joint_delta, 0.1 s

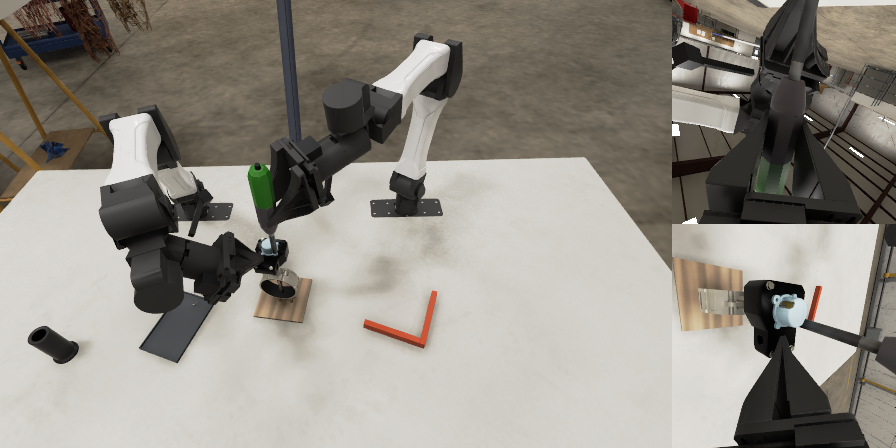R joints 22 33 56 83 44 11, 373 -35 201, -18 70 -69, -17 67 72, 0. L joints 36 -15 110 6 72 4, 368 4 309, 57 -80 -18, 80 59 -13, 30. Camera 752 130 717, -66 -3 -75, -1 100 -3

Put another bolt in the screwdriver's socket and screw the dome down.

L513494505498516485490
